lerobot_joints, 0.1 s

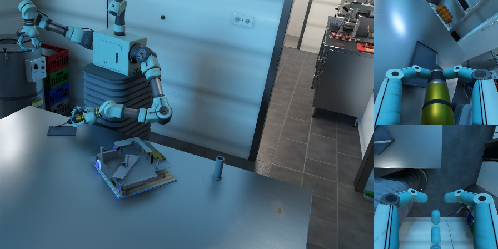R joints 120 70 -89 117 -124 145 -77, 356 -370 348, 0 0 -100, -34 -94 0, 36, tips 0 -26 133, 23 13 133, -22 13 133. L joints 31 45 -56 119 -126 40 -41, 437 37 68, 33 -82 -46, -8 -51 86, 28, tips 0 24 132, 18 -8 132, -20 -11 133. Torso joints 332. Base. Camera 1705 1381 1025, -79 -41 -46, -50 86 11
{"right_j1.pos": 120.1, "right_j2.pos": 70.3, "right_j3.pos": -88.6, "right_j4.pos": 116.6, "right_j5.pos": -124.2, "right_j6.pos": 145.2, "right_j7.pos": -77.0, "right_grip.pos": 25, "right_thumb_x.pos": 0.0, "right_thumb_y.pos": -26.0, "right_thumb_z.pos": 132.6, "right_index_x.pos": 22.7, "right_index_y.pos": 13.3, "right_index_z.pos": 132.7, "right_middle_x.pos": -22.1, "right_middle_y.pos": 13.0, "right_middle_z.pos": 132.6, "left_j1.pos": 30.9, "left_j2.pos": 45.5, "left_j3.pos": -56.1, "left_j4.pos": 119.4, "left_j5.pos": -126.2, "left_j6.pos": 40.1, "left_j7.pos": -40.9, "left_grip.pos": 20, "left_thumb_x.pos": 0.0, "left_thumb_y.pos": 23.5, "left_thumb_z.pos": 131.8, "left_index_x.pos": 17.8, "left_index_y.pos": -8.1, "left_index_z.pos": 132.5, "left_middle_x.pos": -19.9, "left_middle_y.pos": -11.3, "left_middle_z.pos": 132.8, "t1.pos": 332.0, "forward.pos": 0.0, "left.pos": 0.0, "turn_left.pos": 0.0}

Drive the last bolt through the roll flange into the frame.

{"right_j1.pos": 120.1, "right_j2.pos": 70.3, "right_j3.pos": -88.6, "right_j4.pos": 116.6, "right_j5.pos": -124.2, "right_j6.pos": 145.2, "right_j7.pos": -77.0, "right_grip.pos": 25, "right_thumb_x.pos": 0.0, "right_thumb_y.pos": -25.9, "right_thumb_z.pos": 132.7, "right_index_x.pos": 23.4, "right_index_y.pos": 13.7, "right_index_z.pos": 132.7, "right_middle_x.pos": -22.3, "right_middle_y.pos": 13.2, "right_middle_z.pos": 132.7, "left_j1.pos": 31.3, "left_j2.pos": 45.2, "left_j3.pos": -56.3, "left_j4.pos": 119.2, "left_j5.pos": -126.0, "left_j6.pos": 40.4, "left_j7.pos": -41.1, "left_grip.pos": 9, "left_thumb_x.pos": 0.0, "left_thumb_y.pos": 4.9, "left_thumb_z.pos": 117.3, "left_index_x.pos": 1.9, "left_index_y.pos": 2.0, "left_index_z.pos": 121.5, "left_middle_x.pos": 3.3, "left_middle_y.pos": 6.4, "left_middle_z.pos": 110.8, "t1.pos": 332.1, "forward.pos": 0.0, "left.pos": 0.0, "turn_left.pos": 0.0}
